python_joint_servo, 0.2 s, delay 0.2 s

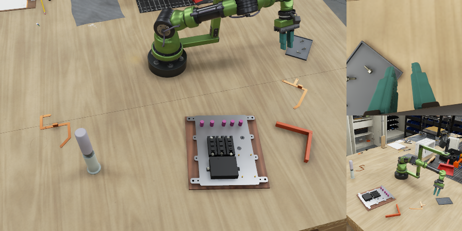R joints -59 63 60 80 -107 97 -87, 67 524 52, 42 6 -91, 14 -99 -1, 23. Camera 1047 -240 1033, -59 15 -79, 24 97 0
arm.servo_j([-1.032, 1.093, 1.042, 1.392, -1.874, 1.694, -1.519])
arm.gripper.move(0.023)

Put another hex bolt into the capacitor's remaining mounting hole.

arm.servo_j([-1.044, 1.093, 1.008, 1.687, -2.448, 1.680, -1.483])
